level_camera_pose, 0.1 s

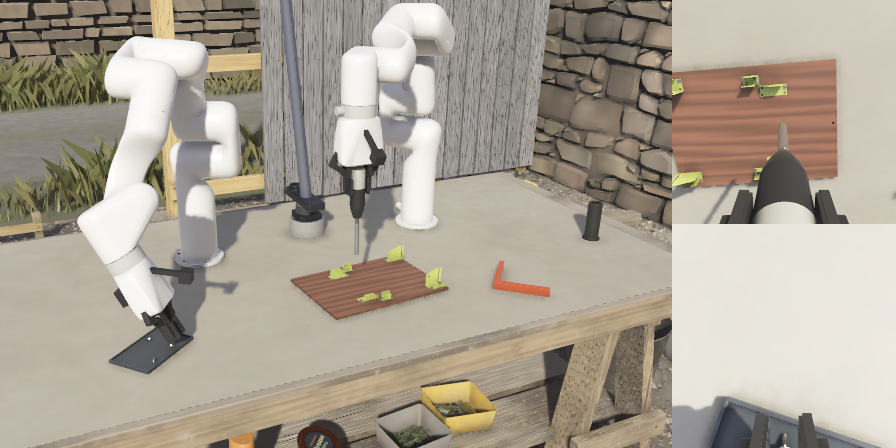R -326 715 1275, 48 87 -6, -12 0 -99, 16. L 51 484 1508, 0 100 0, -91 0 -42, 34. Camera 765, 0 36 93, 100 -1 0
R419679569548587494488500401016 L513621627500600500409500458034

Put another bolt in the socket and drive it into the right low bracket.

R419680569548587494488500401016 L513621627500600500409500458020
